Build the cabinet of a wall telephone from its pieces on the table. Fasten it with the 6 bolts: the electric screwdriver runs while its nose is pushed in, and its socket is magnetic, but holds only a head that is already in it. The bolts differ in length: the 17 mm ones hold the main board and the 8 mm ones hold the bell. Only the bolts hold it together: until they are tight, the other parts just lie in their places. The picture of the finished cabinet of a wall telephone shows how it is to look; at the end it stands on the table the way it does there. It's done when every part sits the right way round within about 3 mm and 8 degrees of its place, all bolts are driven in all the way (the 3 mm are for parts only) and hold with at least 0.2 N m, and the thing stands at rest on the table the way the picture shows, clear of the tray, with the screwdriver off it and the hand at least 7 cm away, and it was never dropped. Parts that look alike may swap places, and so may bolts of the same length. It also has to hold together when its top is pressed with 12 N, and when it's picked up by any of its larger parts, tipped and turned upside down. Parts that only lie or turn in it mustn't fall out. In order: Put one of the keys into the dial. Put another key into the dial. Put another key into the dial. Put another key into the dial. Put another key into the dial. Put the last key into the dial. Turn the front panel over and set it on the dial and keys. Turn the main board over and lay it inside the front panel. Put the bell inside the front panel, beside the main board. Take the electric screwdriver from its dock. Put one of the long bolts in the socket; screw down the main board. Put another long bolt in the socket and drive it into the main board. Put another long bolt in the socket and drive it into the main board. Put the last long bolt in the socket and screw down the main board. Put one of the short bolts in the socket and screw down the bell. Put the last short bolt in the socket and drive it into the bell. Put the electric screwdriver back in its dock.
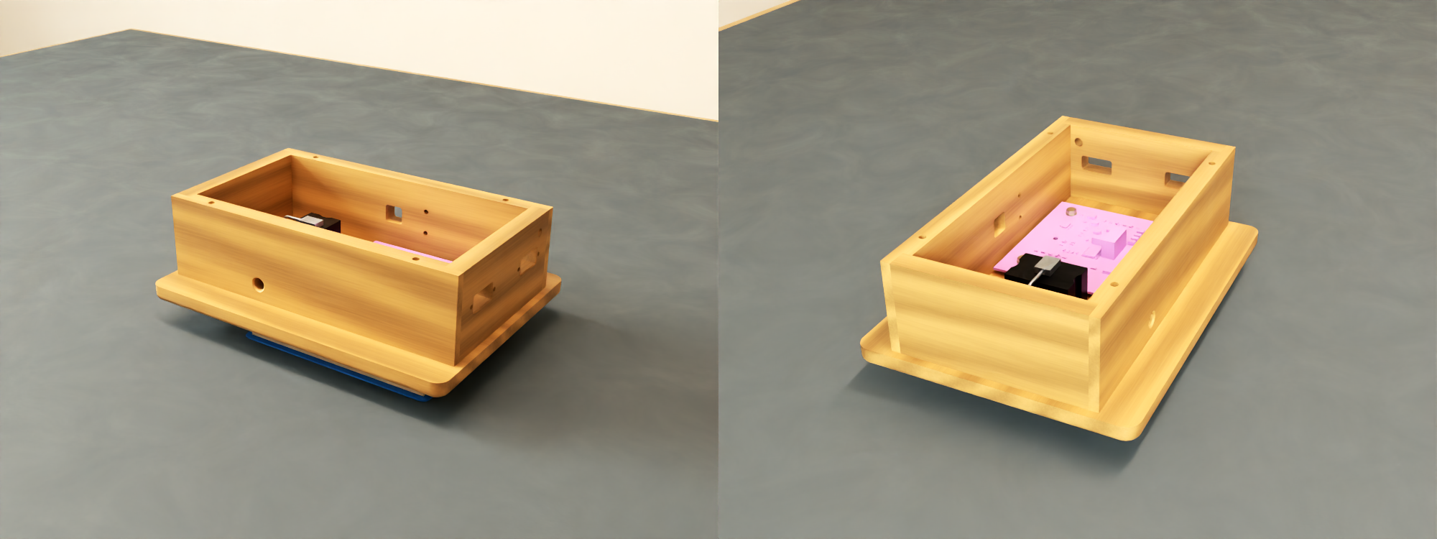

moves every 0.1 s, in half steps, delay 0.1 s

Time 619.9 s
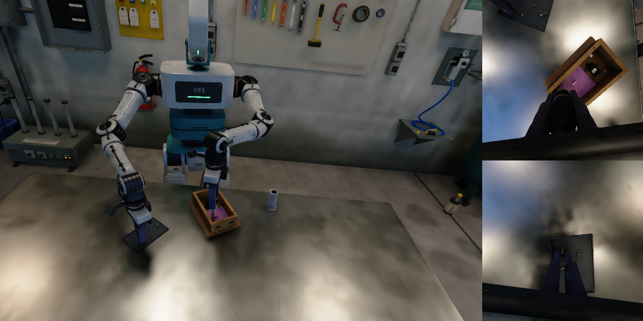C534 R426711416499600500436499577009e386637479 L489679437502600499513501599034e531623498

hold
hold
hold
hold
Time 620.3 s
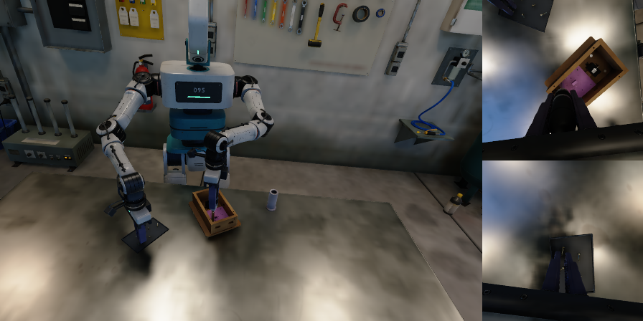C534 R426711416499600500436499577009e386637479 L489679437502600498513501599034e531623498

L498512501
hold
hold
L499510503
